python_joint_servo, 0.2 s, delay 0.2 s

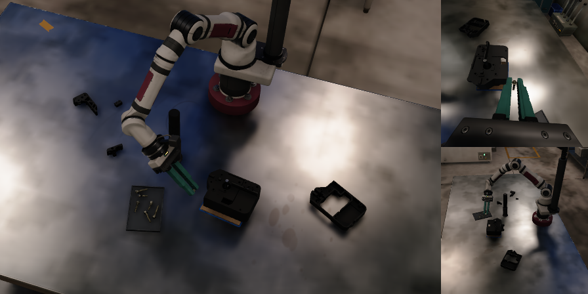R joints 22 48 89 32 77 24, 465 5 119, 18 73 -66, 98 -22 2, 11. Camera 1371 277 1568, -59 -13 -80, -29 96 5
arm.servo_j([0.383, 0.844, 1.554, 0.564, 1.348, 0.424])
arm.gripper.move(0.011)

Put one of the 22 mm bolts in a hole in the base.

arm.servo_j([0.437, 0.989, 1.628, 0.631, 1.718, -0.015])
arm.gripper.move(0.000)
